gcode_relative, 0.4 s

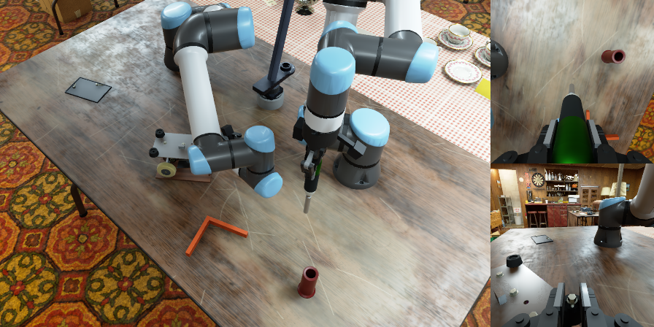R 343 56 886, -17 -97 -15, -98 17 0, 16. L 381 441 1102, 0 0 -100, 96 27 0, 31. Camera 925 739 1859, -46 -43 -78, -68 73 0

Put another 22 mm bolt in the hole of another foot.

T1 G91 G1 X1.8 Y-10.2 Z23.6
T2 G91 G1 X0.0 Y0.0 Z0.0 A0.0 B0.0 C0.0 S1.0
